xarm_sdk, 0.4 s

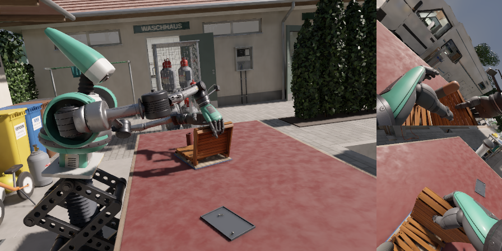R 629 19 165, 6 31 -95, 42 -87 -26, 6, tips 19 39 124, 20 67 123, 3 52 125, -12 58 121, -28 103 103. L 614 202 198, 24 -97 0, -97 -24 0, 96, tips 15 13 123, 21 -105 124, 4 -107 125, -13 -107 121, -28 -104 102. Base. Camera 359 -1144 481, 12 97 -22, 99 -14 -9
right.set_servo_cartesian([629.1, 19.0, 165.4, -164.8, -10.5, 23.0])
right.set_gripper_position(50)
right.move_thumb(19.3, 39.0, 124.4)
right.move_index(20.4, 67.3, 122.8)
right.move_middle(3.1, 52.0, 124.9)
right.move_ring(-12.3, 58.1, 120.6)
right.move_little(-28.2, 102.6, 103.1)
left.set_servo_cartesian([614.5, 202.4, 197.8, -1.3, -89.9, 105.0])
left.set_gripper_position(850)
left.move_thumb(15.5, 12.6, 122.9)
left.move_index(21.3, -105.4, 124.2)
left.move_middle(3.9, -106.8, 125.0)
left.move_ring(-12.6, -107.0, 121.4)
left.move_little(-27.6, -104.1, 102.3)
base.move(0.0, 0.0, 0.0)

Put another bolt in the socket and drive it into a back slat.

right.set_servo_cartesian([629.4, 18.5, 165.0, -167.1, -10.0, 22.9])
right.set_gripper_position(0)
right.move_thumb(21.6, 82.2, 97.9)
right.move_index(20.4, 59.0, 121.8)
right.move_middle(5.5, 36.7, 118.1)
right.move_ring(-12.1, 55.7, 119.9)
right.move_little(-28.1, 103.0, 103.1)
left.set_servo_cartesian([614.6, 202.8, 197.7, 11.2, -89.9, 92.5])
left.move_thumb(15.4, 12.7, 123.1)
left.move_index(21.0, -105.5, 124.5)
left.move_middle(4.0, -106.7, 125.0)
left.move_ring(-12.4, -106.3, 121.4)
left.move_little(-28.1, -104.6, 102.2)
base.move(-0.1, 0.0, 0.0)
